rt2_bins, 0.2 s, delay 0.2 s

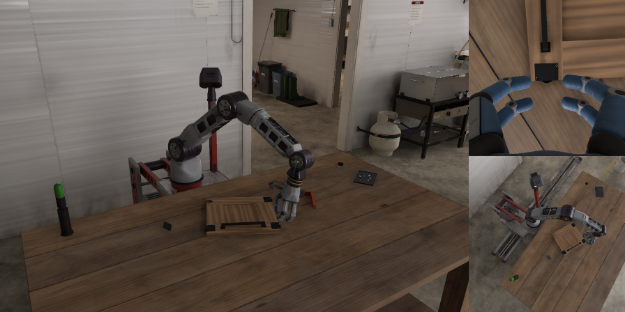R 937 146 54, -11 -24 -96, -89 45 -1, 42, tips 18 -29 131, 18 29 130, -18 29 130, -18 -29 130. Base. Camera 2031 -683 881, -81 45 -38, 49 87 0

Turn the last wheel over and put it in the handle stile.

0 128 128 128 128 128 128 170 128 128 128 128 128 128 128 128 128 128 128 128 128 132 128
